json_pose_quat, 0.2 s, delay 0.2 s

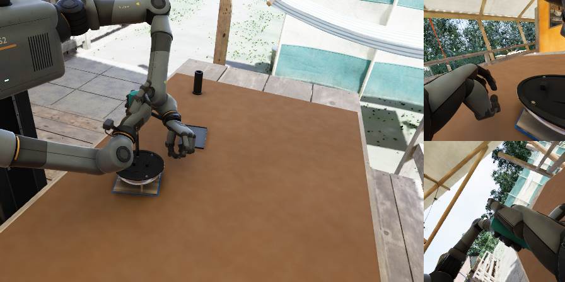R 434 95 1027, -82 48 33, 54 83 15, 0, tips 71 93 78, 24 39 90, 6 27 76, -12 26 70. L 584 145 816, 32 -56 -76, -90 8 -44, 1, tips 17 -34 107, 25 -59 109, 6 -44 75, -13 -40 67. Base. Camera 1050 -610 1478, -36 76 -55, 87 48 10
{"right": {"position": [0.434, 0.095, 1.027], "rotation": [0.767, -0.106, -0.570, -0.276], "gripper": 0.000, "thumb": [0.071, 0.093, 0.078], "index": [0.024, 0.039, 0.090], "middle": [0.006, 0.027, 0.076], "ring": [-0.012, 0.026, 0.070]}, "left": {"position": [0.584, 0.145, 0.816], "rotation": [0.052, 0.586, -0.734, 0.340], "gripper": 0.001, "thumb": [0.017, -0.034, 0.107], "index": [0.025, -0.059, 0.109], "middle": [0.006, -0.044, 0.075], "ring": [-0.013, -0.040, 0.067]}, "base": [0.000, 0.000, 0.000]}

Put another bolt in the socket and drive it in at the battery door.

{"right": {"position": [0.434, 0.095, 1.036], "rotation": [0.764, -0.104, -0.574, -0.276], "thumb": [0.066, 0.095, 0.079], "index": [0.024, 0.038, 0.083], "middle": [0.006, 0.029, 0.068], "ring": [-0.012, 0.027, 0.063]}, "left": {"thumb": [0.017, -0.033, 0.107], "middle": [0.006, -0.044, 0.074], "ring": [-0.013, -0.040, 0.066]}}
